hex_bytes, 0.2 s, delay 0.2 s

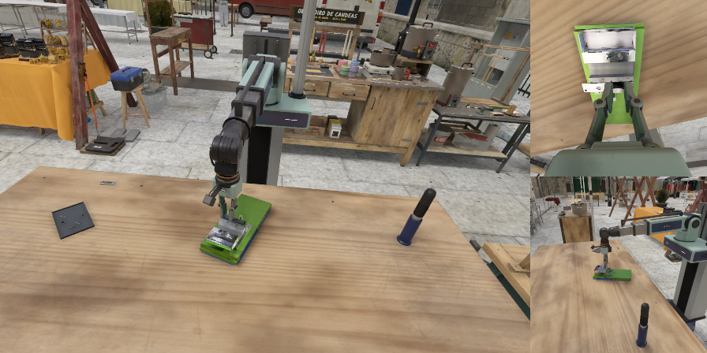R -72 577 618, 0 100 1, -93 0 38, 17. Base. Camera 686, 4 57 82, 100 -8 0

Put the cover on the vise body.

7FB8028058037FC81CFF6800800800
